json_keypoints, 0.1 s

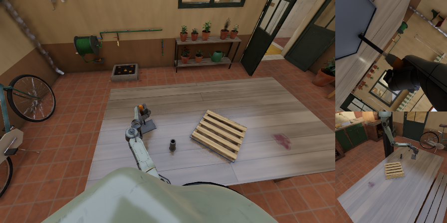R 380 602 158, 100 2 -5, -3 100 -5, 0, tips 44 76 123, 27 49 77, 7 48 77, -13 45 71. Base. Head 50 50. Camera 80 59 845, 41 49 -77, 76 -64 0
{"arm": {"points": [260.4, 599.0, 164.0, 380.4, 591.9, 158.4, 379.9, 611.9, 157.3], "thumb": [43.7, 75.8, 122.8], "index": [27.1, 49.3, 77.4], "middle": [7.1, 48.3, 77.1], "ring": [-13.4, 45.2, 70.7]}, "base": [0.0, 0.0, 0.000], "head": [0.871, 0.872]}

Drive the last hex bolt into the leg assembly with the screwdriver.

{"arm": {"points": [251.4, 600.5, 163.9, 371.7, 598.7, 158.2, 370.3, 618.7, 157.2], "thumb": [42.8, 77.7, 121.5], "index": [27.9, 56.7, 70.8], "middle": [7.0, 56.3, 73.1], "ring": [-13.7, 46.4, 67.9]}, "base": [0.0, -0.1, 0.000], "head": [0.868, 0.873]}
